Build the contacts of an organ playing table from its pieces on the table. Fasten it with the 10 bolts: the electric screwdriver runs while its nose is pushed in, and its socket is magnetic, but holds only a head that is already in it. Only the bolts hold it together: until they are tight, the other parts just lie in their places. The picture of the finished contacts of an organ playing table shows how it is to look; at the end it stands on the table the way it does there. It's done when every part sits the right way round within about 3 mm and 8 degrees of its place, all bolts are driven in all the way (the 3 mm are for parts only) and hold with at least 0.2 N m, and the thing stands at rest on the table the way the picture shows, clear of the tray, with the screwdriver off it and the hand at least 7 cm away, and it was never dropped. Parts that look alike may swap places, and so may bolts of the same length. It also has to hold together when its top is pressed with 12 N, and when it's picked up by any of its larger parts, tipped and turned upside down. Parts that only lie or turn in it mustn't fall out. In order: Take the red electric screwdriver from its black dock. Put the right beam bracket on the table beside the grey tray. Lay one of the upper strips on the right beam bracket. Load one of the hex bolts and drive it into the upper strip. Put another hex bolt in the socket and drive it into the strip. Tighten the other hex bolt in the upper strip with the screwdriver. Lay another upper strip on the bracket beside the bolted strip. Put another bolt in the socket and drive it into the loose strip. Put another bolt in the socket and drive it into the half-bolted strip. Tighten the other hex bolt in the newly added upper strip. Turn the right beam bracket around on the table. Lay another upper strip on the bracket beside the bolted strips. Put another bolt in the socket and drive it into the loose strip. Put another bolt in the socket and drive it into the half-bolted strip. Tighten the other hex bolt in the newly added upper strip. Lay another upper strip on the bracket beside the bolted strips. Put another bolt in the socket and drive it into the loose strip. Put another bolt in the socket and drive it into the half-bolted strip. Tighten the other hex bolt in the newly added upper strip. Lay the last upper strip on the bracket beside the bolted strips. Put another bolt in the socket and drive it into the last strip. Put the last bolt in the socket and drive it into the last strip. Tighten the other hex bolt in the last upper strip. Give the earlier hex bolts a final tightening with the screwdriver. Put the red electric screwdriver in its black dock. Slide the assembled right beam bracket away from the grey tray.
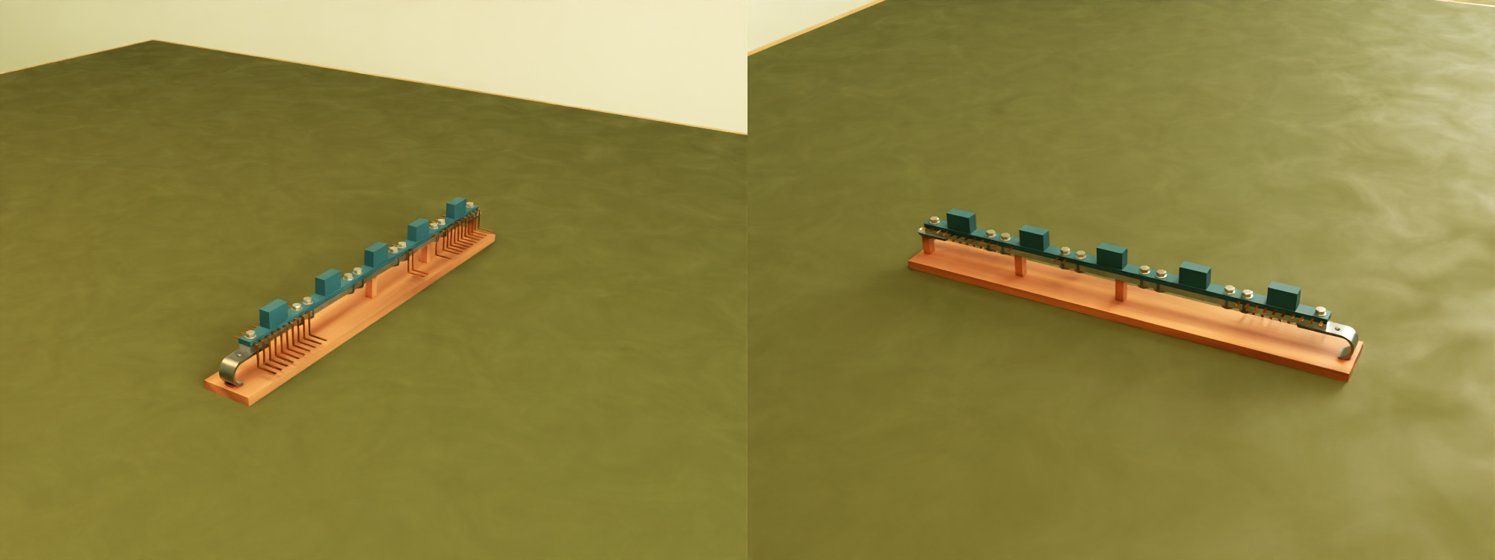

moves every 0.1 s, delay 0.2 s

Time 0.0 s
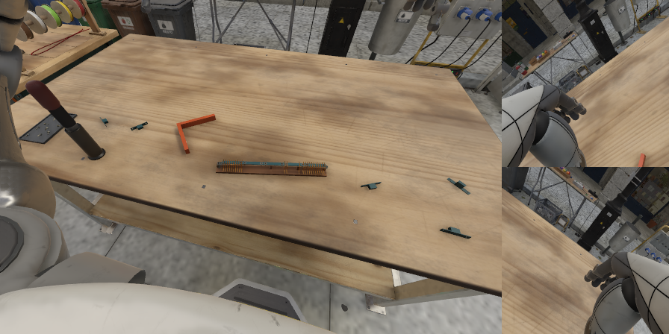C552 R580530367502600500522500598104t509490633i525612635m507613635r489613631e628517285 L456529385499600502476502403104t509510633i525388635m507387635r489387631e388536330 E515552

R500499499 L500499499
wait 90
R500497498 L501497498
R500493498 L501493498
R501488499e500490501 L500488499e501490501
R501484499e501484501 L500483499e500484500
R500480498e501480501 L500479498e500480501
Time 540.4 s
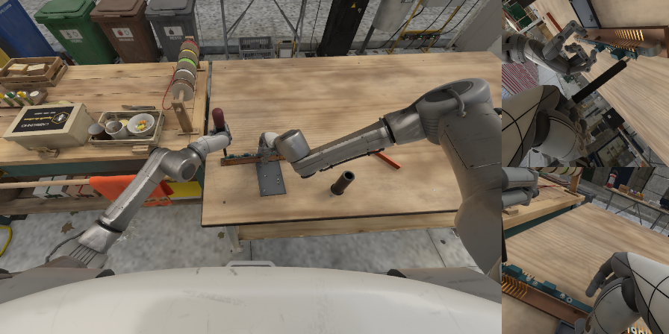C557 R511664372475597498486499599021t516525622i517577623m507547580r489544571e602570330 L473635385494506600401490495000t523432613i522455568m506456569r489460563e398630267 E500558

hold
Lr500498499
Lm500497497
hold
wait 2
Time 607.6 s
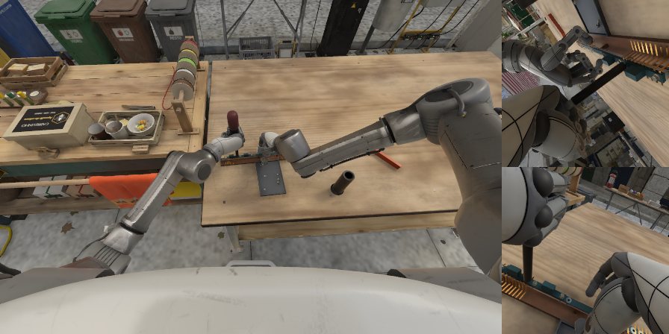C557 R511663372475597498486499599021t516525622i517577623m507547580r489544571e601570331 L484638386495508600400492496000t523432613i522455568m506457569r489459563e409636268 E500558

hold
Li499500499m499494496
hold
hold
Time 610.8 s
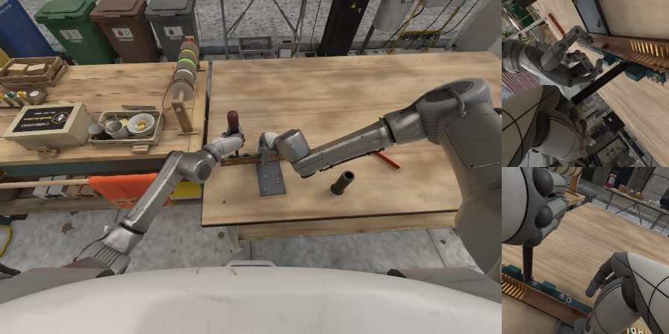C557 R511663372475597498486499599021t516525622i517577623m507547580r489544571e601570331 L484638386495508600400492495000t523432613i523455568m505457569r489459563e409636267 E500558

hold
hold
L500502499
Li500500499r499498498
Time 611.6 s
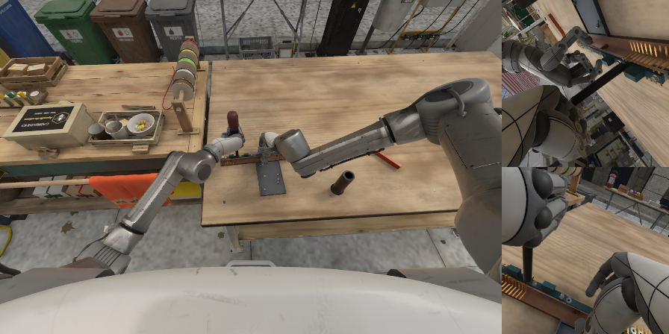C557 R511663372475597498486499599021t516525622i517577623m507547580r489544571e601570331 L484639386495508600400492496000t523432613i522455568m506457569r489459563e409636267 E500558

L500503499
hold
L500503499
hold
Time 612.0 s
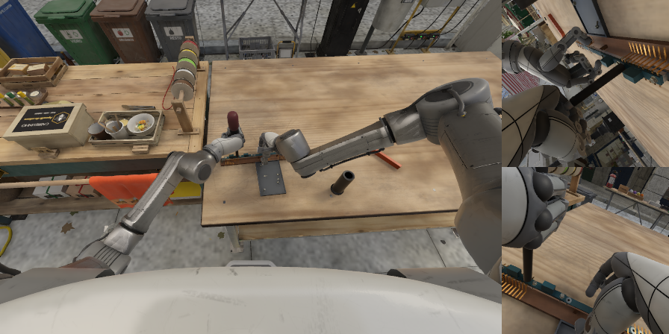C557 R511663372475597498486499599021t516525622i517577623m507547580r489544571e601570331 L484639386495508600400492496000t523432613i522455568m506457569r489459563e409636268 E500558

L500503498
hold
hold
L500502499
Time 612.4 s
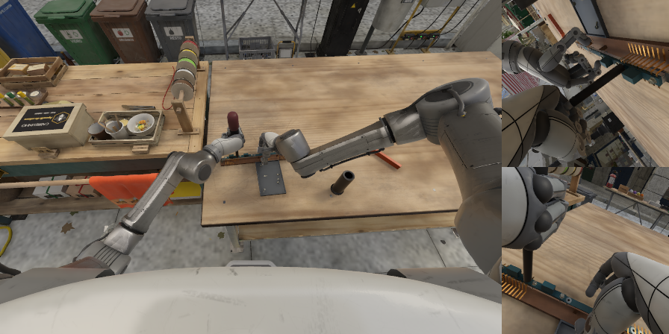C557 R511663372475597498486499599021t516525622i517577623m507547580r489544571e601570331 L484639386495508600400492496000t523432613i522455568m506457569r489459563e409636268 E500558

Lr501497498
hold
hold
hold
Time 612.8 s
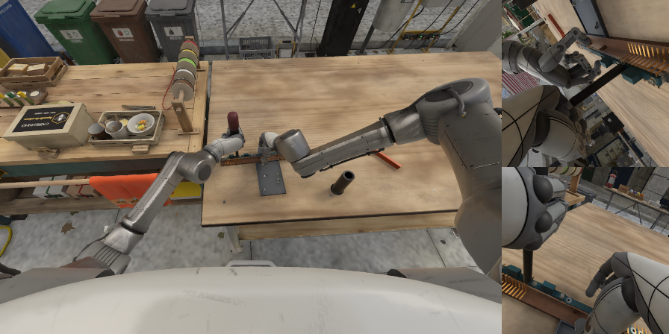C557 R511663372475597498486499599021t516525622i517577623m507547580r489544571e601570331 L484640386495508600400492496000t523432613i522455568m506457569r490459563e409635268 E500558

Lm499494496
Li499500499r499497498
hold
Lm500494497
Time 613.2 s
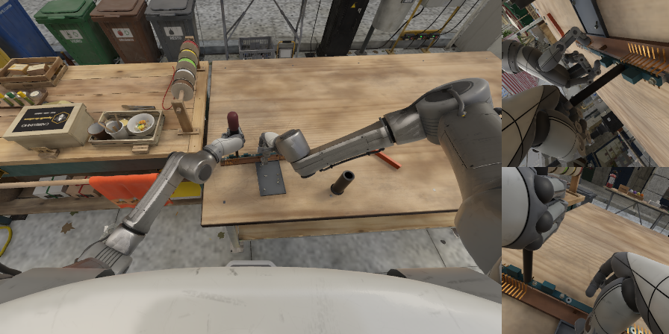C557 R511663372475597498486499599021t516525622i517577623m507547580r489544571e601570331 L484640386494508599400492495000t523432613i522455568m506457569r490460563e410636267 E500558

hold
hold
Li500500498
hold
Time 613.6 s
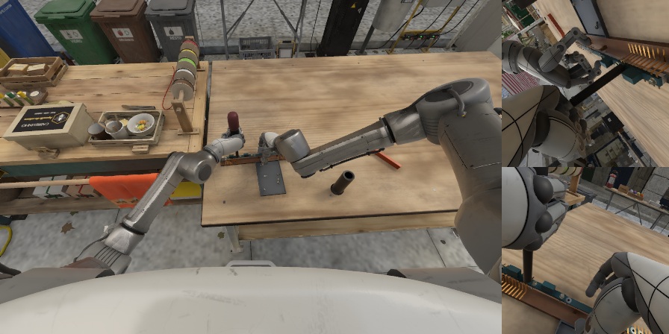C557 R511663372475597498486499599021t516525622i517577623m507547580r489544571e601570331 L484640386495508600400492495000t523432613i522455569m505457569r489460563e410636267 E500558

Lm501494496
hold
Li500500498
hold
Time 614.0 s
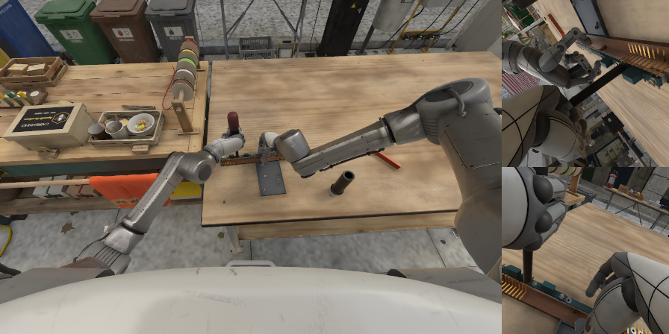C557 R511663372475597498486499599021t516525622i517577623m507547580r489544571e601570331 L484640386495508600400492495000t523432613i522455568m506457569r489460563e410636268 E500558

L499501499
L499500499
hold
L500499499
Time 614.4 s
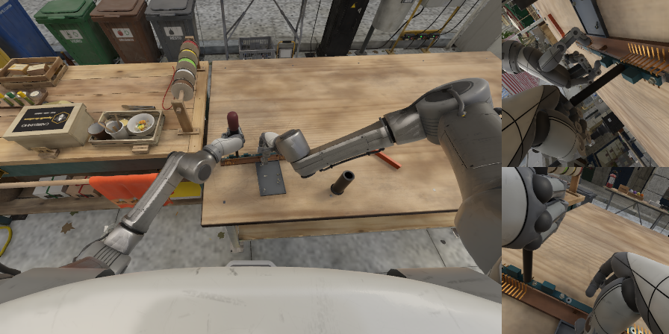C557 R511663372475597498486499599021t516525622i517577623m507547580r489544571e601570331 L484639386495508600400492496000t523432613i522455568m506457569r489460563e409636268 E500558

hold
L500499498i500500498
L500499498
hold
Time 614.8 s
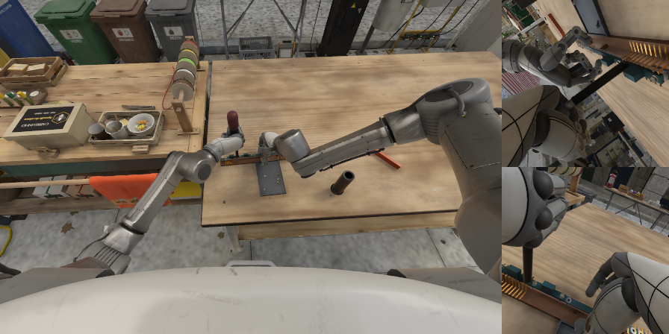C557 R511663372475597498486499599021t516525622i517577623m507547580r489544571e601570331 L484639386495508600400492495000t523432613i522455568m506457569r489460563e410636267 E500558

hold
hold
hold
Lr500496497
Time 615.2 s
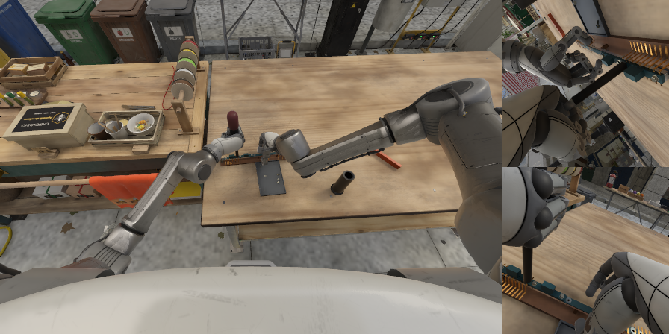C557 R511663372475597498486499599021t516525622i517577623m507547580r489544571e601570331 L484639386495508600400492495000t523432613i522455568m506457569r489460563e410636267 E500558

hold
Lm499494496
hold
hold
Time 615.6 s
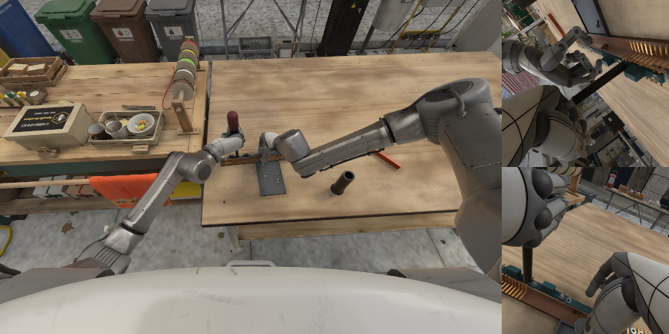C557 R511663372475597498486499599021t516525622i517577623m507547580r489544571e601570331 L484639386495508600400492495000t523432613i522455568m506457569r490460563e410636267 E500558

hold
hold
hold
Lr499496497
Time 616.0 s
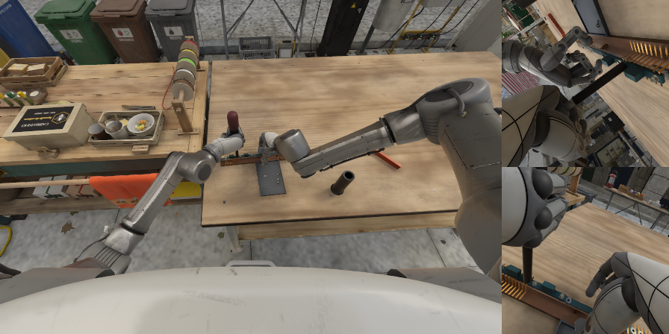C557 R511663372475597498486499599021t516525622i517577623m507547580r489544571e601570331 L484639386495508600400492495000t523432613i522455568m505457569r490459563e410636267 E500558

Lm501494496
hold
hold
hold
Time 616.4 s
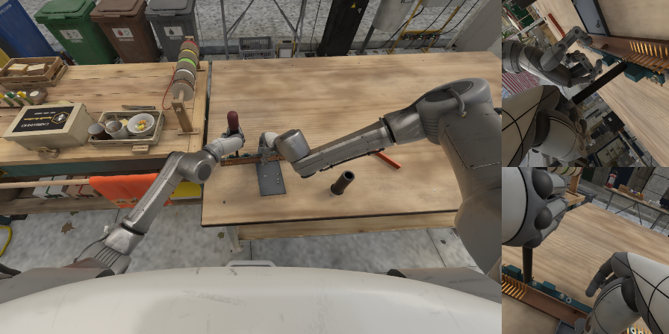C557 R511663372475597498486499599021t516525622i517577623m507547580r489544571e601570331 L484639386495508600400492495000t523432613i522455568m506457569r489459563e410636267 E500558

hold
hold
Lm500494496
hold
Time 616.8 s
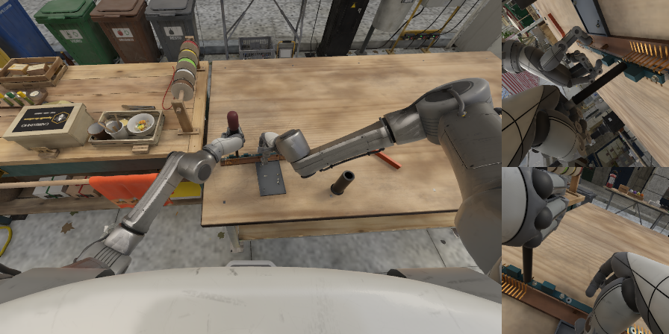C557 R511663372475597498486499599021t516525622i517577623m507547580r489544571e601570331 L484639386495508600400492495000t523432613i522455568m506457569r489460563e410636267 E500558

hold
hold
hold
hold
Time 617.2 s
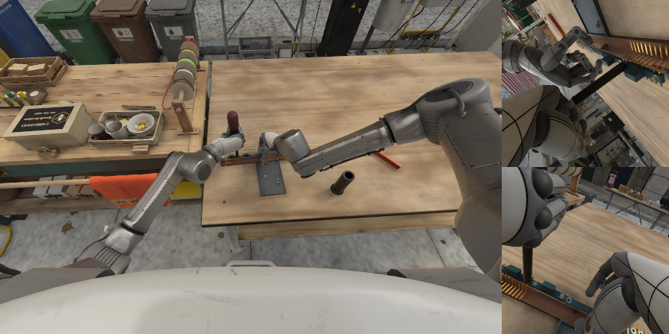C557 R511663372475597498486499599021t516525622i517577623m507547580r489544571e601570331 L484639386495508600400492495000t523432613i522455568m506457569r489460563e410636267 E500558

hold
hold
hold
hold
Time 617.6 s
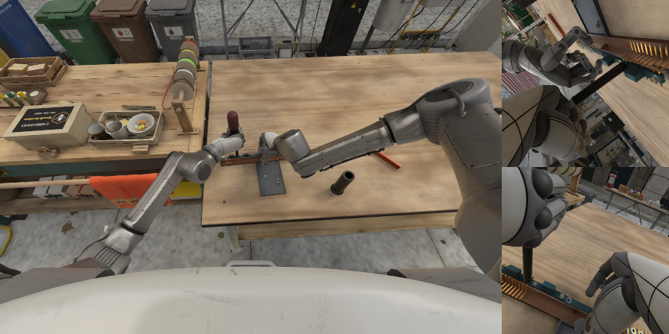C557 R511663372475597498486499599021t516525622i517577623m507547580r489544571e601570331 L484639386495508600400492495000t523432613i522455568m506457569r489460563e410636267 E500558

hold
Lm499494496
hold
Lr500496497
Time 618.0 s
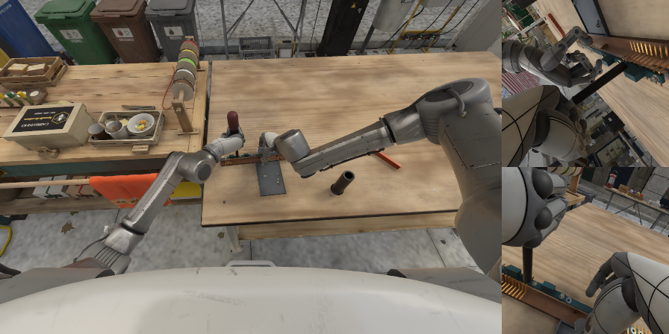C557 R511663372475597498486499599021t516525622i517577623m507547580r489544571e601570331 L484639386495508600400492495000t523432613i522455568m506457569r489460563e410636267 E500558

Lm500494496
hold
hold
hold
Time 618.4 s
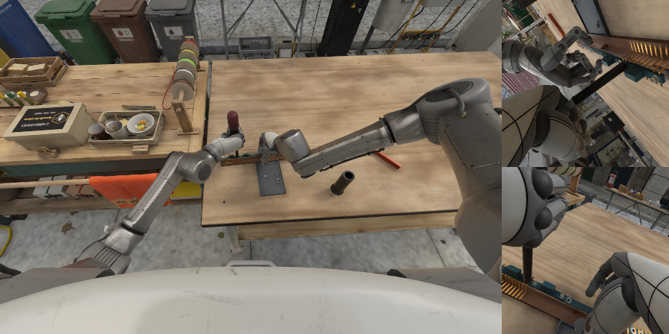C557 R511663372475597498486499599021t516525622i517577623m507547580r489544571e601570331 L484639386495508600400492495000t523432613i522455568m505457569r489459563e410636267 E500558

hold
hold
Lm501494496
hold
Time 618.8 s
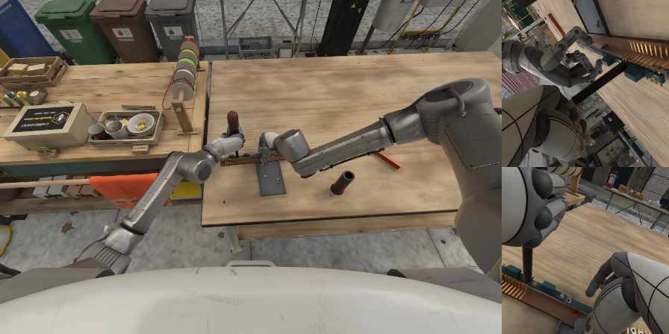C557 R511663372475597498486499599021t516525622i517577623m507547580r489544571e601570331 L484639386495508600400492495000t523432613i522455568m505457569r489459563e410636267 E500558

hold
hold
hold
Lm500494496
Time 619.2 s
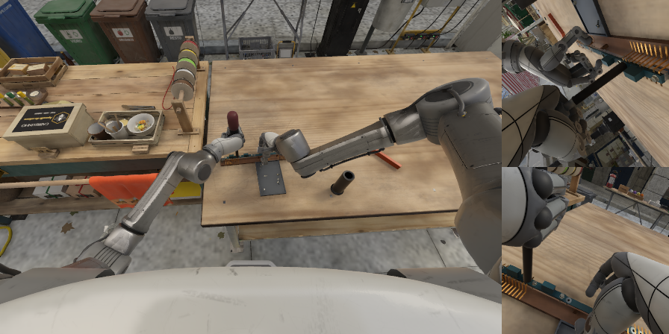C557 R511663372475597498486499599021t516525622i517577623m507547580r489544571e601570331 L484639386495508600400492495000t523432613i522455568m506457569r489459563e410636267 E500558

L499500499
L496500499501500497500i499500498
L494500498501500493500
L491501498502500490500
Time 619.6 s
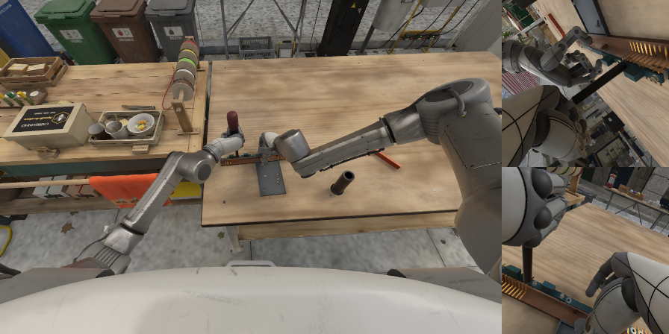C557 R511663372475597498486499599021t516525622i517577623m507547580r489544571e601570331 L484639386495508600400493495000t523432613i522455568m506457569r489459563e410636267 E500558

L488501498502500488500
L488502498502500487500
L488503498503500487500
L487504498503500487500i500500498r499496497
